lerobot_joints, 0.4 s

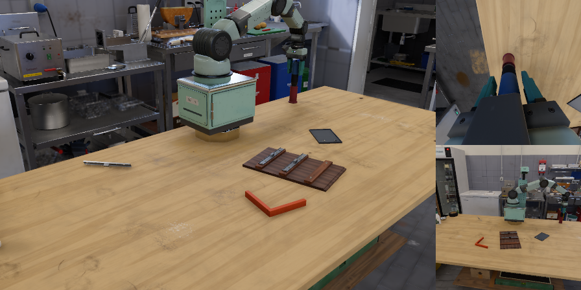R joints -90 62 16 61 -16 59 8, -83 602 162, -1 1 -100, 99 14 -1, 56. Camera 1220 -1065 647, -69 60 -40, 66 75 0
{"j1.pos": -89.9, "j2.pos": 62.0, "j3.pos": 16.1, "j4.pos": 60.5, "j5.pos": -16.0, "j6.pos": 58.9, "j7.pos": 8.2, "grip.pos": 59}

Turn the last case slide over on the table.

{"j1.pos": -89.8, "j2.pos": 58.7, "j3.pos": 16.6, "j4.pos": 59.8, "j5.pos": -15.3, "j6.pos": 62.9, "j7.pos": 7.9, "grip.pos": 59}
